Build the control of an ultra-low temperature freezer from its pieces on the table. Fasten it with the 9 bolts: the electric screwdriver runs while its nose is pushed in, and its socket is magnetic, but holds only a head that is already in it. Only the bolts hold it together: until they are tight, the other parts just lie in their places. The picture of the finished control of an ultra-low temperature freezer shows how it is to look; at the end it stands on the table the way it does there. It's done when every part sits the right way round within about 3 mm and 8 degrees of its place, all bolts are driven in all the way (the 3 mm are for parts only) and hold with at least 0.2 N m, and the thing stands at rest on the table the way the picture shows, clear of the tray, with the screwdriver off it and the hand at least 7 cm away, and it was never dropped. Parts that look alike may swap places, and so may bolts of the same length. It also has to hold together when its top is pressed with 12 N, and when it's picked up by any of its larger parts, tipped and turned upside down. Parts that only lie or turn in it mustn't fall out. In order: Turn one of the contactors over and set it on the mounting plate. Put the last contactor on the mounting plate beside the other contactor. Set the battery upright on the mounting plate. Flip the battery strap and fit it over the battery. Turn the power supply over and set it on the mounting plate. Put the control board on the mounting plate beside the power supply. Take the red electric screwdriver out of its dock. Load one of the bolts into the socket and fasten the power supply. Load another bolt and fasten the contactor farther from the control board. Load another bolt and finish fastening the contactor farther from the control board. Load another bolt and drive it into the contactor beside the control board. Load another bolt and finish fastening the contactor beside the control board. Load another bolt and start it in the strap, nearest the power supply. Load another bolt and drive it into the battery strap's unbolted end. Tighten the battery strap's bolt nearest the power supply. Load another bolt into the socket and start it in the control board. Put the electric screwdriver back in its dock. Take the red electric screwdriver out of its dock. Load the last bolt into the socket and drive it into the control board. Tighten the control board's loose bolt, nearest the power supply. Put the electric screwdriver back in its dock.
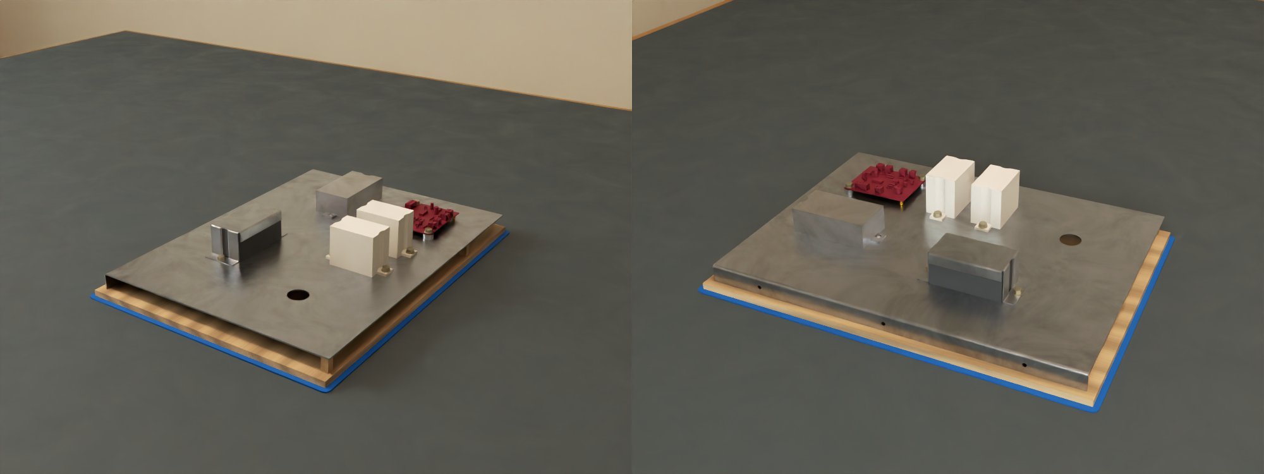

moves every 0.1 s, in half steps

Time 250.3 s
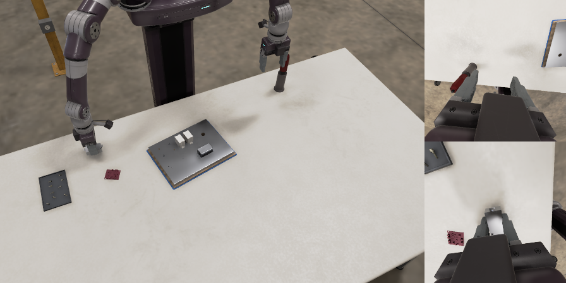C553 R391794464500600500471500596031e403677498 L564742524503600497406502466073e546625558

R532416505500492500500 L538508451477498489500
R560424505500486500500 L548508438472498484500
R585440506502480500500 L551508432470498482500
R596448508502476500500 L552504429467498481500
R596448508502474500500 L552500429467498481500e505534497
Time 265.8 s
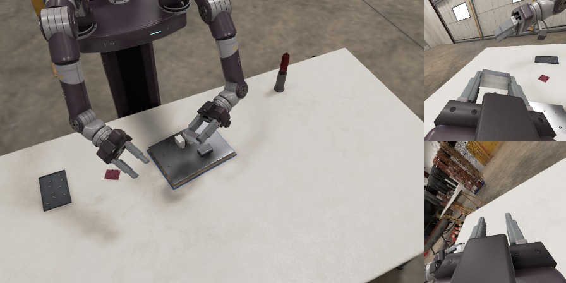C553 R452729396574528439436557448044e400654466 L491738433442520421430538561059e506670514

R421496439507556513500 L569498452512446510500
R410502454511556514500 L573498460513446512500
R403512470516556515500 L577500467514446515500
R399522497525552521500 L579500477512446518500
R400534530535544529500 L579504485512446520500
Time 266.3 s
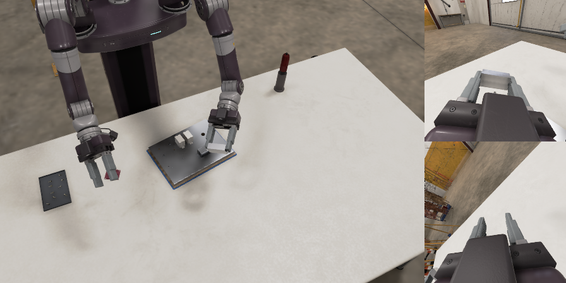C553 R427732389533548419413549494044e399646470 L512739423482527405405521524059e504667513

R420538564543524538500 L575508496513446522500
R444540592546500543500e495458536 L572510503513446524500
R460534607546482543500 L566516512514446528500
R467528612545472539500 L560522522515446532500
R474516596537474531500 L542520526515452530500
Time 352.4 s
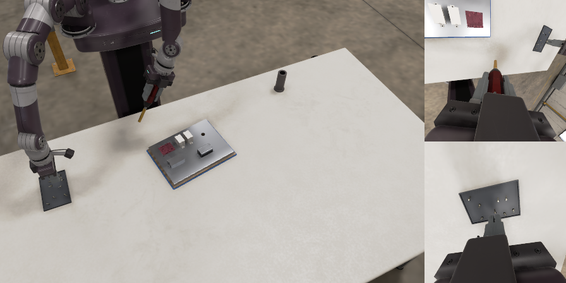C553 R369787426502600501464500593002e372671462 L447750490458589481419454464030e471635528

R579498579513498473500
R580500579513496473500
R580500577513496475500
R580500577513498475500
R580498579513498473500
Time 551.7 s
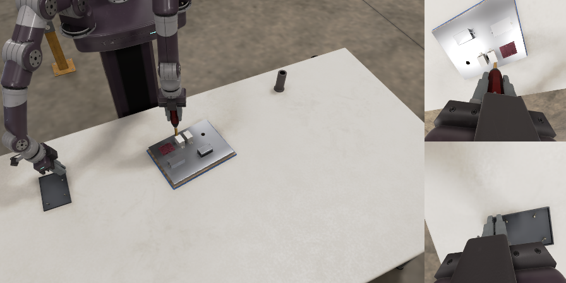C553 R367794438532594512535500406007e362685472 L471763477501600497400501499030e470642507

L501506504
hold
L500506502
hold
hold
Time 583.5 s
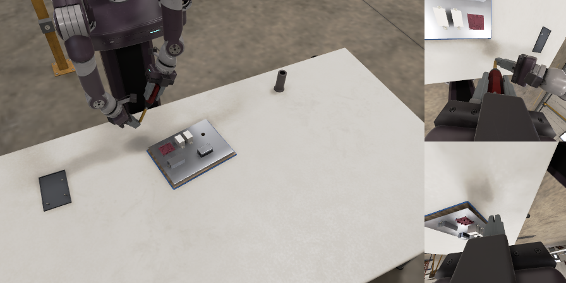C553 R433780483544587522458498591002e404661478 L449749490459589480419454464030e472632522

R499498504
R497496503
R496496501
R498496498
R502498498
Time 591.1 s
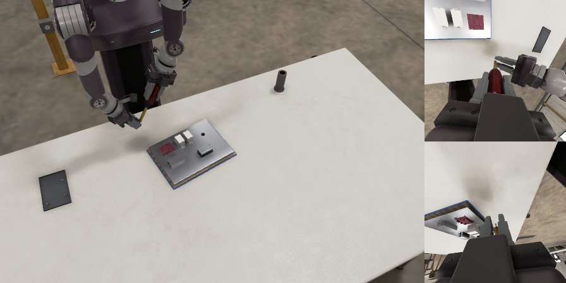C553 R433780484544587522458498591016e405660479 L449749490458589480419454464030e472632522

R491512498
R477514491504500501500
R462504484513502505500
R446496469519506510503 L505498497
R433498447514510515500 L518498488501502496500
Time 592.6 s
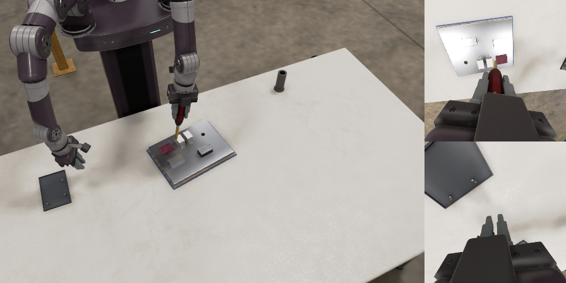C553 R385785437515598512499488599009e378666461 L478750467487599493404485475030e480636511

R426502422493522522500 L561500458506510480500
R427502420493522522500 L557506459506508480500
R428502422492522520500 L546514467505506485500
R428500423492522520500 L531530481502504491500
R436506432492518518503 L515538495501502496500
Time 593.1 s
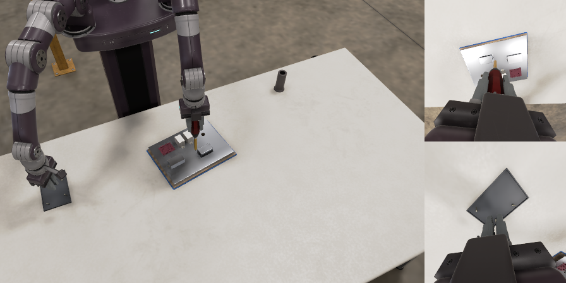C553 R364786415498600506521495598010e372677459 L491754457501600499402501481030e482646505

R452518449493514514503 L507538503
R470530468494510510496 L503526503
R489536486 L501512504
R500530498
R502514502498500500505
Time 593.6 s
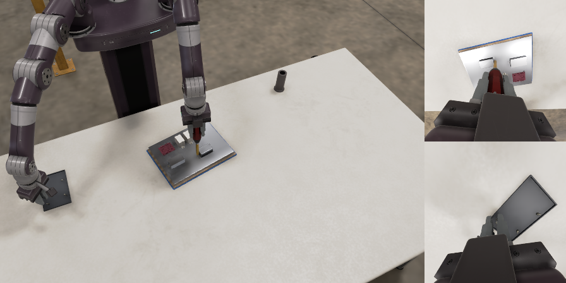C553 R357794407492600503529500596013e371693460 L492761457502600499402501481030e483651503

hold
R503498503
hold
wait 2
L501496504
hold
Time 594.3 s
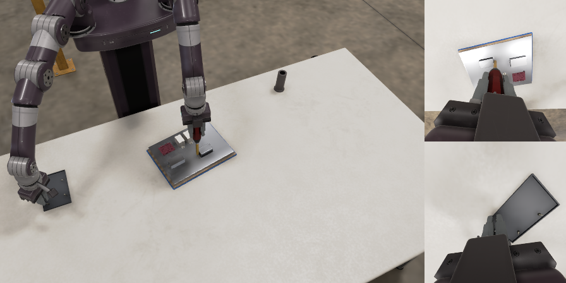C553 R357795407492600503529500596008e371694460 L492761457501600499402501481030e483651503

hold
hold
hold
R501496504
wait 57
L502498502498502498500
L502500502
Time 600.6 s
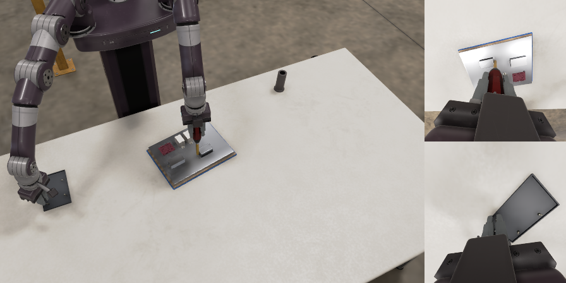C553 R357795407492600503529500596008e371694460 L492761457502600499402502482030e483651503

L503500503500500500500
L501500504
L499498504
hold
L500496500
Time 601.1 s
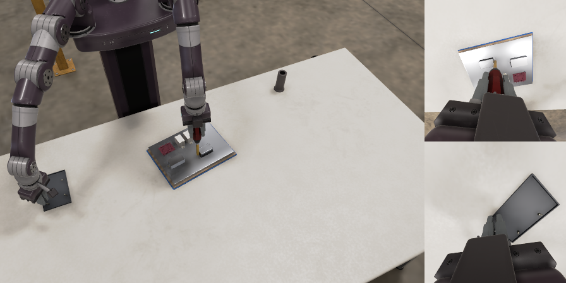C553 R357795407492600503529500596008e371694460 L492761457502600499402502482030e483651503

hold
L502498500
L504498501
L505498505
hold
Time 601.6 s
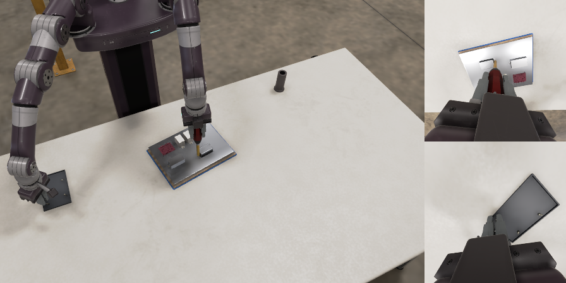C553 R357795407492600503529500596008e371694460 L492762456502600498402501482030e483652503

L502498508
L499498506
hold
L498500500
L500500498
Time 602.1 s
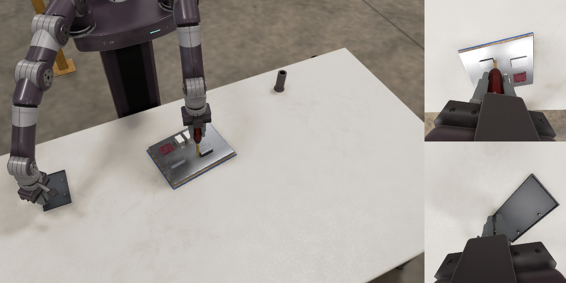C553 R357795407492600503529500596008e371694460 L492762457502600499402502482030e483652503

hold
hold
hold
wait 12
L500498502
hold
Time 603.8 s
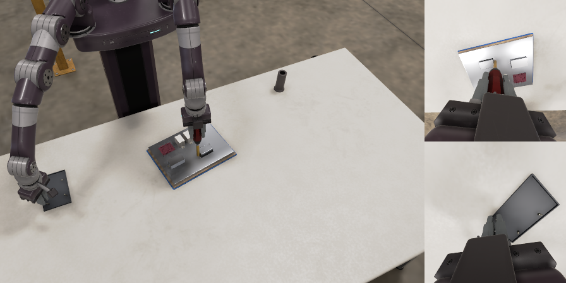C553 R357795407492600503529500596008e371694460 L492762456502600499402502482030e483652503

L500500502
L500500502
L501500504
L501502504
hold
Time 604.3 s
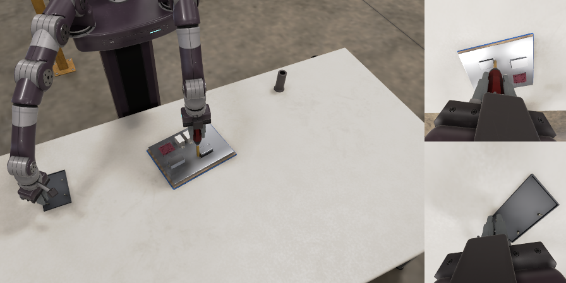C553 R357795407492600503529500596008e371694460 L492763456502600499402502482030e483653502

hold
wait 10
L500498502
L501496504
L501494504
hold
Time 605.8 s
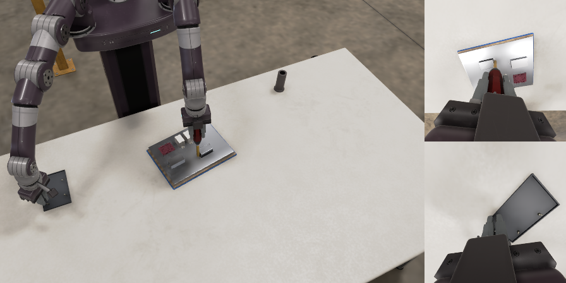C553 R357795407492600503529500596008e371694460 L492763456502600499402502482030e483652503

L500496502
L500500502
hold
L500500502
L500500502
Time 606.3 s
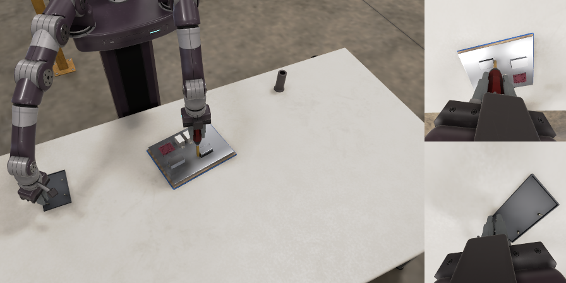C553 R357795407492600503529500596008e371694460 L492763456502600499402502482030e483653502

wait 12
L500502502
hold
L500504502
L500506502
hold
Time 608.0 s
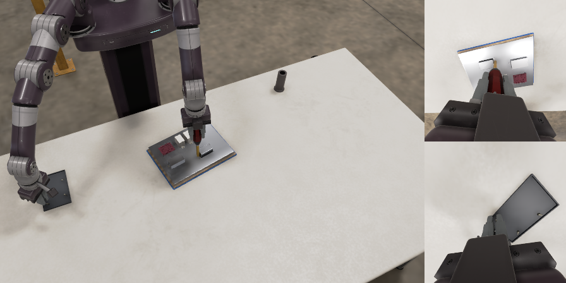C553 R357795407492600503529500596008e371694460 L492763456502600499402502482030e483653502

hold
hold
hold
L500504502
hold
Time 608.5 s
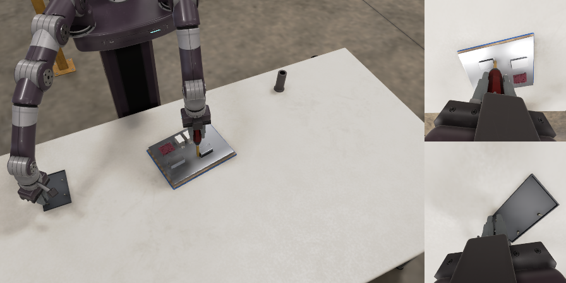C553 R357795407492600503529500596008e371694460 L492763456502600499402502482030e483653502

hold
L502506502
hold
L500504502
hold
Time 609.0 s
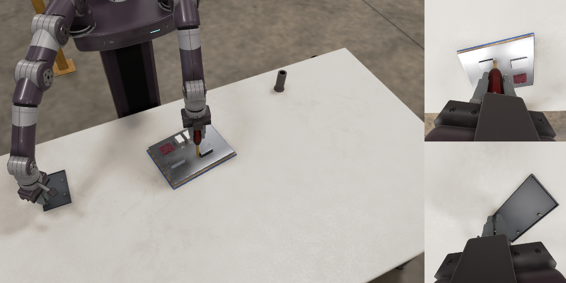C553 R357795407492600503529500596008e371694460 L492764456502600499402502482030e483654502

hold
L500500502
L500496502
L500496502
hold
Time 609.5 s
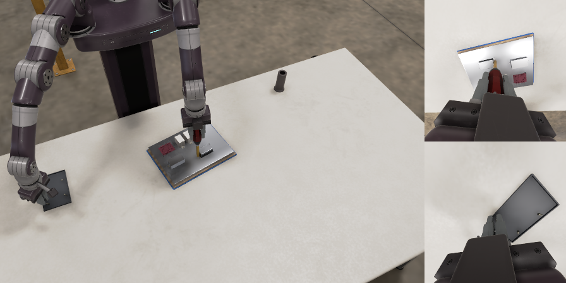C553 R357795407492600503529500596008e371694460 L492763456502600499402502482030e483653502

hold
hold
hold
hold
hold
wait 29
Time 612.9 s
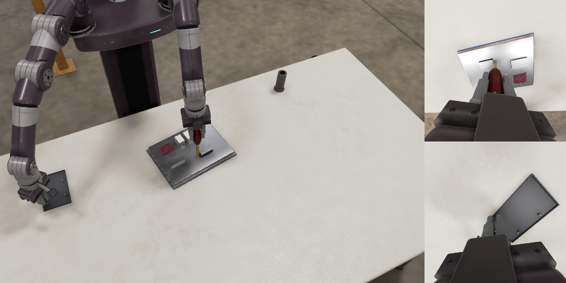C553 R357795407492600503529500596008e371694460 L492763456502600499402502482030e483653502

L500496502
L500484502
L498468500
L496448501
L491440508498500502500
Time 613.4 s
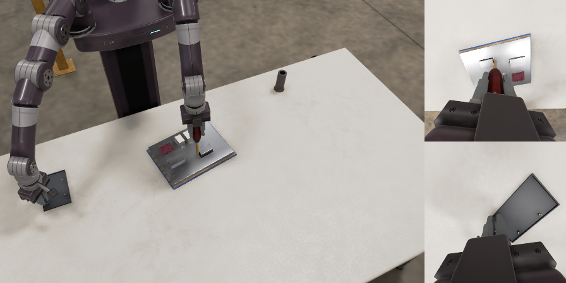C553 R357795407492600503529500596008e371694460 L492757456502600498402502482030e482648504

L473450524496496509500
L454466541493492516500
L441480550494490518500
L437486550494490520500
L438492552494490522500
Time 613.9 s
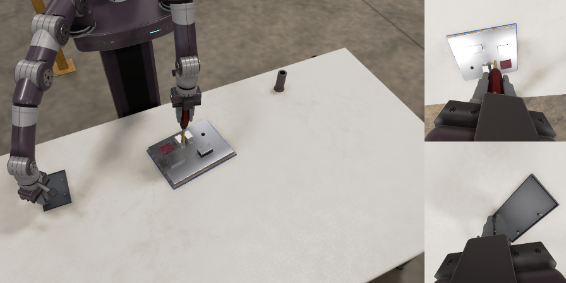C553 R357795407492600503529500596008e371694460 L479749466490599492404488475030e479636511

L440494552493490522500
L440496552493490522500
L438498552494492522500
L438496552494492522500
L440496552494490522500e487494517
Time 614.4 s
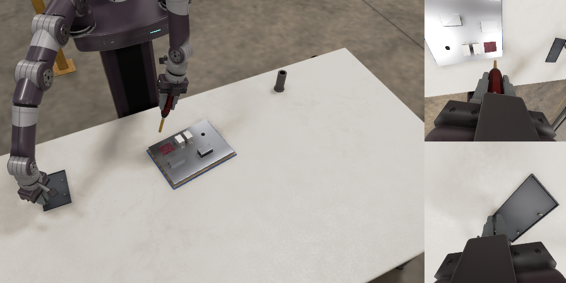C553 R357795407492600503529500596008e371694460 L462749479472595485411468468030e476631517

L441496550496490519500
L445498547496492519500
L455500538496494517500
L469502529498496511500
L485500517499498506500
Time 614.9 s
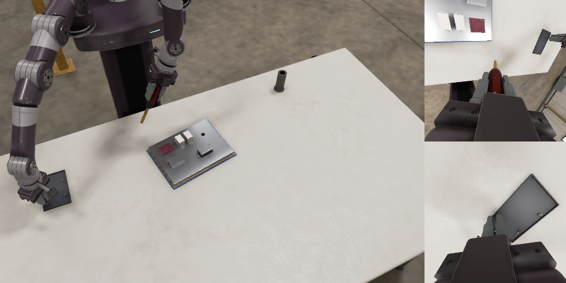C553 R357795407492600503529500596008e371694460 L450749489460589479419455463030e473631521

L495498507
hold
hold
hold
hold
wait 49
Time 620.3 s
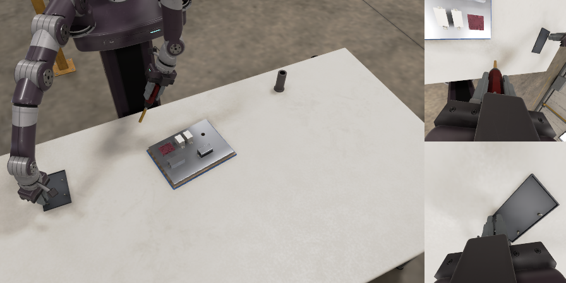C553 R357795407492600503529500596008e371694460 L449749490458589479419454463030e473631522

R504500499499498496492
R513504493496496489500
R515508493495496485500
R509508496
R504506501499498496500
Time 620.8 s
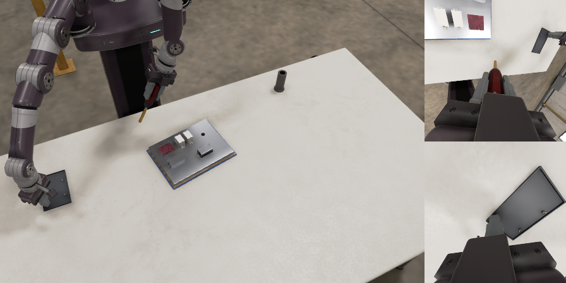C553 R359797405500600500526500596000e370698461 L449749490459589479419454463030e473631522

R500504502
R501502506
R506500507
R512500510
R515500513
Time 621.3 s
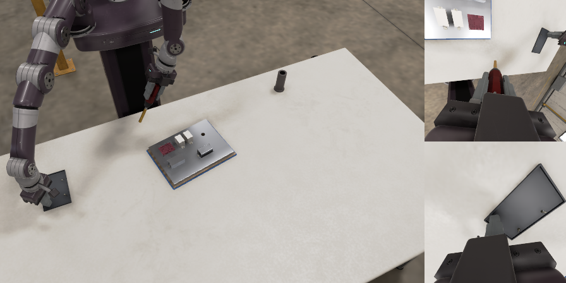C553 R361797406500600500526500597000e370698461 L449749490458589479419454463030e473631522

R515500513
R515500513
R515500513
R513500514
R513500514
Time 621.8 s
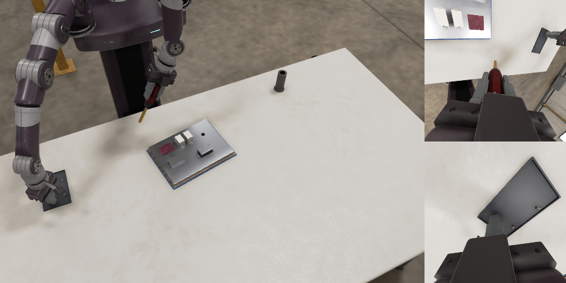C553 R364797409500600500526500597000e372694460 L449749490458589479419454463030e473631522

R515500513
R513498512
R508492509
R498486509501500506514
R481482508503500514509
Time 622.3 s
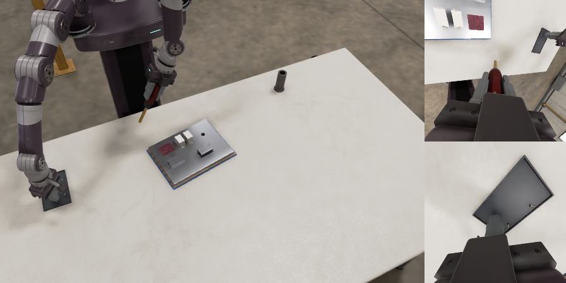C553 R365796411497600501526500597011e373689459 L449749490458589479419454463030e473631522

R477484509503500516500
R487490505
R497494503
hold
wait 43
R500498502500502500500
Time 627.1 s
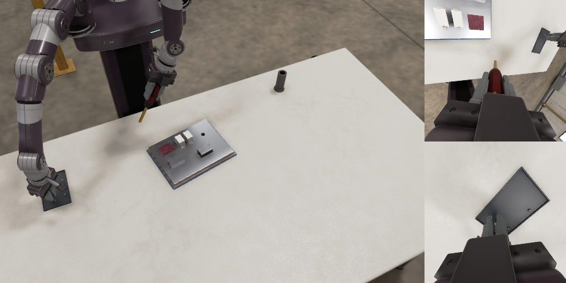C553 R363795412492600502526500597008e374688459 L449749490458589479419454463030e473631522

R501500504500516500500
R501502504500530500500
R501504504500542500500
R501508506500546500500
R501510504500534500500
